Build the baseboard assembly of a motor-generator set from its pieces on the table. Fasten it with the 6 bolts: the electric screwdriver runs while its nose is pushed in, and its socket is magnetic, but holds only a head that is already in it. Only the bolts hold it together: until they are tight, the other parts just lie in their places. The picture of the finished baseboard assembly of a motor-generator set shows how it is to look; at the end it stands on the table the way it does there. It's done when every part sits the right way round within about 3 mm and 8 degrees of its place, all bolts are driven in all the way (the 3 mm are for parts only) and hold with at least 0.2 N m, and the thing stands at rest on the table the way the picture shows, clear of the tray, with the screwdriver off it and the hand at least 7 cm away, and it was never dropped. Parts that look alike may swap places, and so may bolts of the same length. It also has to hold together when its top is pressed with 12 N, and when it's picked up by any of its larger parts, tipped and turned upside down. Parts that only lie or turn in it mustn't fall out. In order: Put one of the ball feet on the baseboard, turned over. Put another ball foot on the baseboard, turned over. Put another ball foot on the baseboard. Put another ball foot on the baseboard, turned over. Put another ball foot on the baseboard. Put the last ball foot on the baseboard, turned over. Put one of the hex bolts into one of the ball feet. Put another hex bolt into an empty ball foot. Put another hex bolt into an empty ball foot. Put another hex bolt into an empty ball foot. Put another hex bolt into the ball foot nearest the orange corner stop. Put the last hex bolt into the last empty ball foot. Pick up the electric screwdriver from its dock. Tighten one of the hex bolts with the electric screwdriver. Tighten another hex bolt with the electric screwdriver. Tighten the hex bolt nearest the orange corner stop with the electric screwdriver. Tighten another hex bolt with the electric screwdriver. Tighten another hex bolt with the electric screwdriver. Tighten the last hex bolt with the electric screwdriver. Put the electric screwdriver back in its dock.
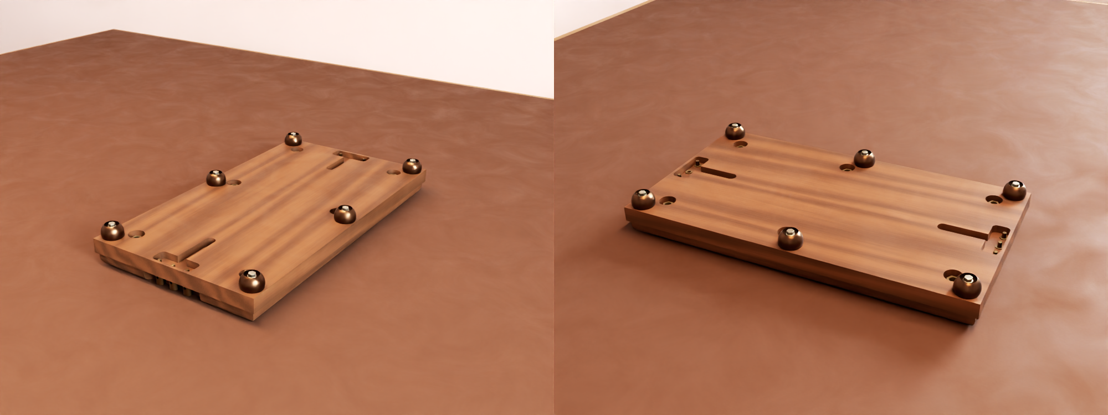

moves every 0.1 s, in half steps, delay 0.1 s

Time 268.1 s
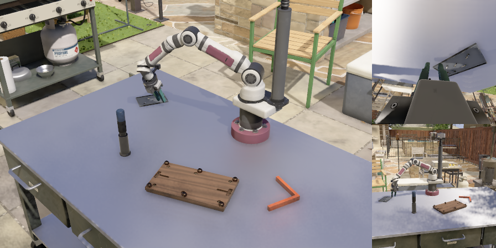C532 R462772745525588540415500553022

R500500500
hold
hold
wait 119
R497494506504498498500
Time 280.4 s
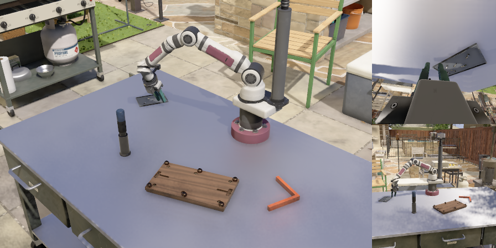C532 R462772745525588540415500552022

R493488513508496495496
R490490523513492493500
R487496533521490490500
R482502538525488488500
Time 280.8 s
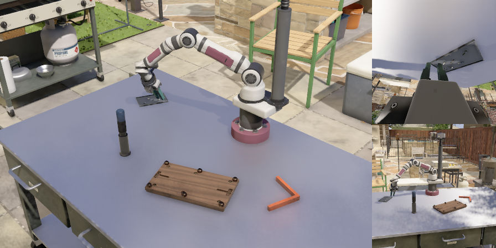C532 R461770750527582550412500548018

R478508538527488487500
R479516532523490490500
R486522523517494492500
R493520513510496497500
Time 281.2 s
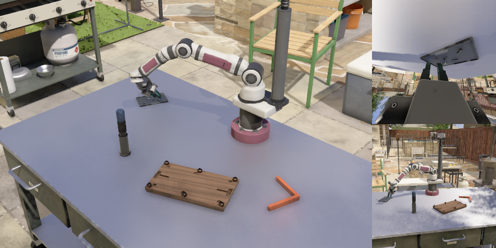C532 R457773757530571564409501542018

R497516506
R498508504502498500500
hold
hold
